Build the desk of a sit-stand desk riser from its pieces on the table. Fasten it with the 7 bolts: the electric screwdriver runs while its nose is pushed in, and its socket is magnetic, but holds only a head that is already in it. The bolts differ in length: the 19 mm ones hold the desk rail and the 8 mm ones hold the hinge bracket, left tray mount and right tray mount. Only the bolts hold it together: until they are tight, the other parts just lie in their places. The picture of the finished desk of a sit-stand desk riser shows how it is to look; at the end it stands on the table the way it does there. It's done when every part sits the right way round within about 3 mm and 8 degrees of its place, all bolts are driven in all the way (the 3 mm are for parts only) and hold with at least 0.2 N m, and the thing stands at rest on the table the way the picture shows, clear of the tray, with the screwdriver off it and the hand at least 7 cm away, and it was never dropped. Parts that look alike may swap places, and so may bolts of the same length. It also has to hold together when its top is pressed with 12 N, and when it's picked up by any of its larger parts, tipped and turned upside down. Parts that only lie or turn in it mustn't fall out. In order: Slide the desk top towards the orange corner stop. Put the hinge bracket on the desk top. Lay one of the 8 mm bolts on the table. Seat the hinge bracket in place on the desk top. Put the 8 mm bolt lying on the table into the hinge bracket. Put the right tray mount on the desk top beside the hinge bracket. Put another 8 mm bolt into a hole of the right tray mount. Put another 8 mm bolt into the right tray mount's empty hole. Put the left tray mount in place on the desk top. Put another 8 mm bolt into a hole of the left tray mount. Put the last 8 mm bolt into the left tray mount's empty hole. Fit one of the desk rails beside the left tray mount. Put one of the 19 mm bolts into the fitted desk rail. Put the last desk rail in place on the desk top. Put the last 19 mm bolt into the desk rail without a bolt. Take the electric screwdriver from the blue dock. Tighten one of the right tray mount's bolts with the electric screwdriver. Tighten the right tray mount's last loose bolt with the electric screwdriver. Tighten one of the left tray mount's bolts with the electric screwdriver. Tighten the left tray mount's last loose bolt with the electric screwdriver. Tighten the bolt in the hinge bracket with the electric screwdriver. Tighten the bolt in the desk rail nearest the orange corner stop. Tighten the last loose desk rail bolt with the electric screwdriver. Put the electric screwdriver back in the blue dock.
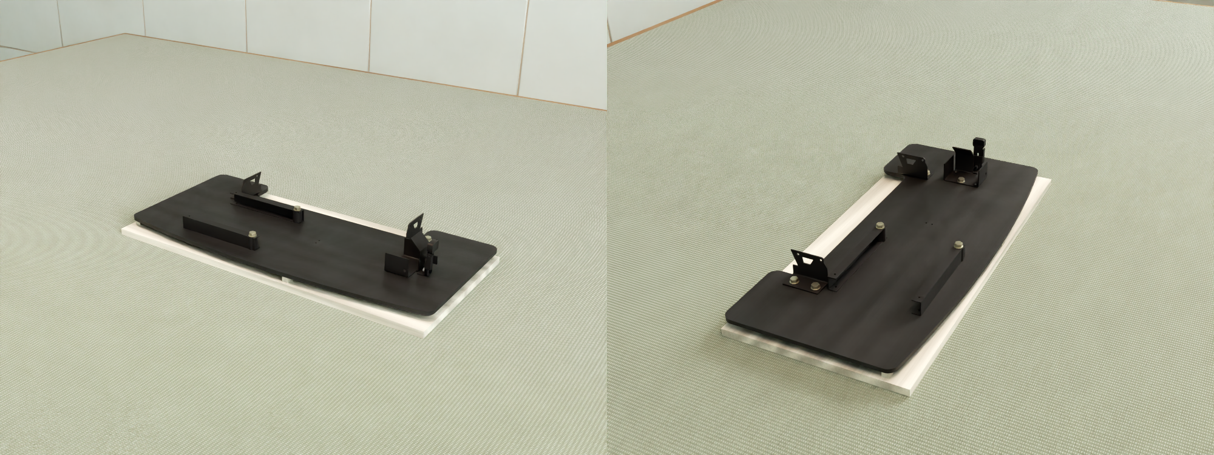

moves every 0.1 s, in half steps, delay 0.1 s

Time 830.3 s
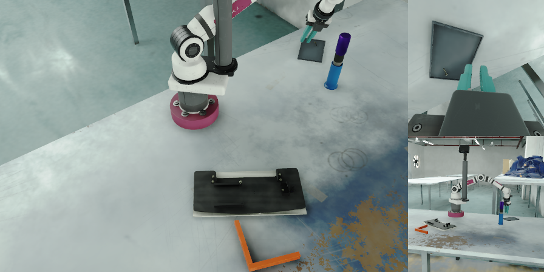C549 R592698539485593534402482506013

R560514564502508480500
R551516561502508480500
R542518556501508482500
R531524543501506487500
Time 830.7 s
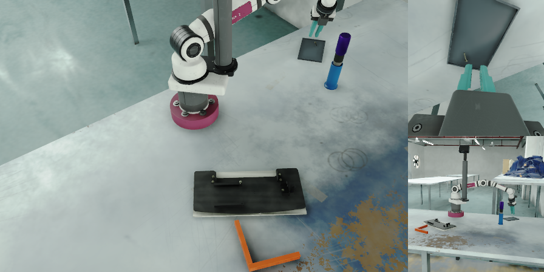C549 R602701551498594533401494510013

R523532529503504490500
R514532517
R508526507
R503516502
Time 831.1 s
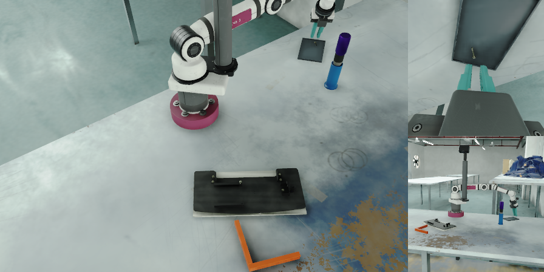C549 R606707557503594534401499513013

hold
hold
hold
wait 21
R501504498
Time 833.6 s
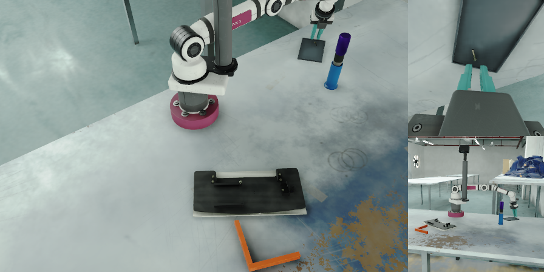C549 R606709557504594534401500513013

R504508497
R504510497
R501510498
R501510498
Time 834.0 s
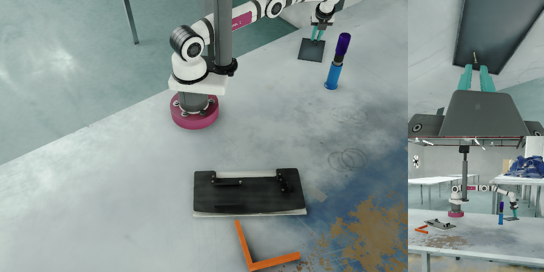C549 R607710556504594534401499513013

R501508498
R501506498
R501504498
hold
